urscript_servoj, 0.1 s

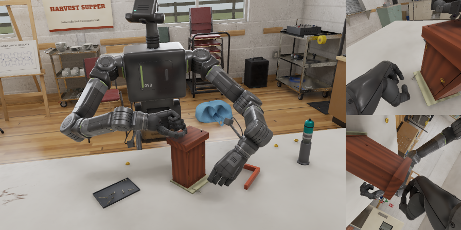R joints 54 27 -48 99 103 -44 -129, 523 58 225, 70 69 -19, -71 71 -2, 0, tips 18 42 106, 19 52 107, 7 45 63, -10 43 56, -22 42 51. L joints 62 30 -47 61 93 -76 -23, 566 148 62, -38 -29 -88, -67 75 4, 6, tips 18 -31 106, 18 -61 107, 7 -44 74, -10 -40 66, -21 -39 59. Torso joints 246. Base. Camera 1331 -71 654, -91 10 -40, 13 99 -5
servoj([0.9468, 0.4772, -0.8415, 1.7205, 1.8019, -0.7629, -2.2488]) # right
rq_move(255) # right
set_thumb([0.018, 0.042, 0.106]) # right
set_index([0.019, 0.052, 0.107]) # right
set_middle([0.007, 0.045, 0.063]) # right
set_ring([-0.010, 0.043, 0.056]) # right
set_little([-0.022, 0.042, 0.051]) # right
servoj([1.0773, 0.5166, -0.8282, 1.0597, 1.6224, -1.3252, -0.4009]) # left
rq_move(238) # left
set_thumb([0.018, -0.031, 0.106]) # left
set_index([0.018, -0.061, 0.107]) # left
set_middle([0.007, -0.044, 0.074]) # left
set_ring([-0.010, -0.040, 0.066]) # left
set_little([-0.021, -0.039, 0.059]) # left
set_torso([0.246])
set_base([0.000, 0.000, 0.0000])

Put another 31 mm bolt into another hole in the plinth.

set_thumb([0.018, 0.047, 0.103]) # right
set_index([0.020, 0.049, 0.105]) # right
set_middle([0.007, 0.046, 0.063]) # right
set_ring([-0.010, 0.044, 0.056]) # right
set_little([-0.021, 0.041, 0.051]) # right
servoj([1.0780, 0.4316, -0.8233, 0.9282, 1.6122, -1.2760, -0.5194]) # left
rq_move(255) # left
set_thumb([0.018, -0.040, 0.101]) # left
set_index([0.020, -0.048, 0.100]) # left
set_middle([0.007, -0.044, 0.071]) # left
set_ring([-0.010, -0.040, 0.063]) # left
set_little([-0.021, -0.039, 0.056]) # left
set_base([0.000, 0.000, -0.0002])
